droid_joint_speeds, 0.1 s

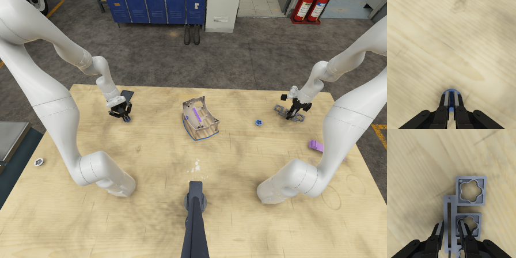R joints -28 44 -4 99 5 37 81, 496 -529 27, 0 0 -100, 87 -50 0, 28. L joints -25 41 -14 108 7 43 154, 428 413 39, -17 -12 -98, -58 81 0, 7. Camera -93 3 810, 51 2 -86, 5 -100 0

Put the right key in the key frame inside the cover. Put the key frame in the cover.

[0.00, 0.00, 0.00, 0.00, 0.00, 0.00, 0.00, 0.83, 0.00, 0.00, 0.00, 0.00, 0.00, 0.00, 0.00, 0.90]
